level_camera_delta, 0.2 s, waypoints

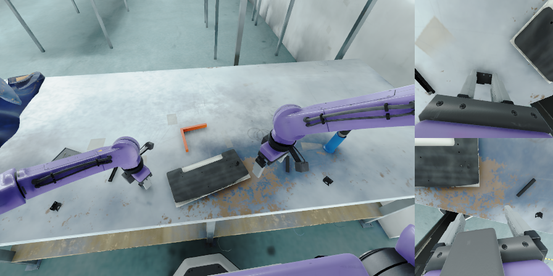R 202 532 306, 1 100 1, 84 -1 55, 91. L -245 661 306, 0 100 0, 80 0 -60, 33. Base. Camera 684, 0 78 62, 100 0 0

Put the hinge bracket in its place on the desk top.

R490500497495508504469 L500486500500500500490 B500500500
